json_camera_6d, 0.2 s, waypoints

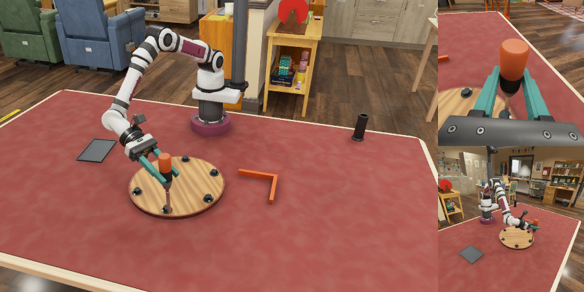R -136 81 925, 69 66 -31, -66 40 -63, 34. Camera 724, 1 -84 -54
{"arm": {"position": [-0.136, 0.081, 0.925], "rotation": [0.295, -0.639, -0.710, -0.662, 0.400, -0.634], "gripper": 0.034}}

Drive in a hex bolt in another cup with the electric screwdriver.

{"arm": {"position": [-0.135, 0.083, 0.926], "rotation": [0.295, -0.639, -0.710, -0.662, 0.399, -0.634], "gripper": 0.025}}
